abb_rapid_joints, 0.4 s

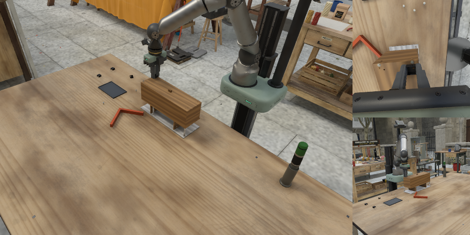R joints 7 29 -29 98 16 58 48, 495 -250 938, 0 0 -100, -100 -1 0, 19. Torso joints 457. Base. Camera 1250 598 1620, -57 -51 -65, -70 71 6
MoveAbsJ [6.7,28.8,-29.3,98.1,16.2,57.5,47.6], vmax, fine, tool0;
g_MoveTo 18.8;
Set_torso [456.9];
Set_base [0.0,0.0,0.0];

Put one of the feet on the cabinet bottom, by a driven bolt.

MoveAbsJ [6.8,29.0,-29.2,98.2,16.3,57.2,47.5], vmax, fine, tool0;
g_MoveTo 15.5;
Set_base [0.0,-0.1,0.0];
